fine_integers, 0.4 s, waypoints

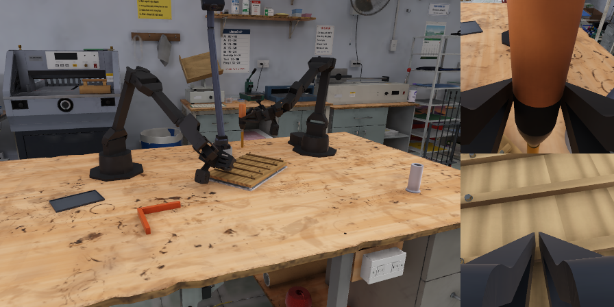R 284 -64 803, -39 66 -65, 86 51 0, 3. L 127 50 960, -20 -93 -30, -98 22 0, 30. Camera 1417 -471 1230, -90 33 -29, 34 94 1
28449,-6369,80286,-11565,-20304,-5364,269,12668,5043,95951,12437,-15508,9113,2977

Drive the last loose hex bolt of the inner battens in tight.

28464,-6380,80289,-11566,-20314,-5373,270,12776,5166,94598,12298,-15620,9138,1976
